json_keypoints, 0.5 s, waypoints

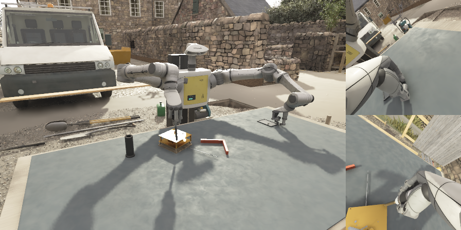R 630 -450 182, -18 1 -98, 96 -23 -18, 19, tips 15 28 134, 27 64 135, 7 63 135, -12 46 61. L 611 350 6, 0 0 -100, 100 -10 0, 1, tips 18 -38 122, 19 -63 124, 7 -47 80, -11 -43 71. Base. Camera 1468 -893 549, -84 43 -33, 46 89 -1
{"right": {"points": [651.6, -451.5, 300.5, 611.4, -445.5, 185.9, 649.2, -454.4, 179.0], "thumb": [14.9, 28.2, 133.6], "index": [26.6, 64.4, 135.5], "middle": [7.3, 63.2, 134.7], "ring": [-11.6, 46.4, 60.7]}, "left": {"points": [610.6, 349.5, 126.0, 621.0, 348.6, 6.0, 600.3, 350.5, 5.9], "thumb": [17.6, -38.0, 122.1], "index": [18.7, -63.4, 123.7], "middle": [7.1, -46.8, 79.8], "ring": [-10.7, -43.1, 71.3]}, "base": [0.0, 0.0, 0.000]}

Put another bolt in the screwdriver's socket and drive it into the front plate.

{"right": {"points": [653.3, -454.5, 300.4, 620.7, -450.8, 184.4, 644.4, -456.4, 180.2], "thumb": [6.0, 53.2, 125.2], "index": [23.1, 48.6, 129.0], "middle": [6.3, 56.2, 131.7], "ring": [-10.6, 46.0, 60.1]}, "left": {"points": [610.8, 348.8, 125.8, 621.2, 347.9, 5.8, 600.5, 349.8, 5.8], "thumb": [17.5, -38.7, 122.1], "index": [18.0, -63.6, 124.5], "middle": [7.1, -46.8, 79.9], "ring": [-10.7, -43.3, 71.0]}, "base": [0.2, 0.5, 0.000]}
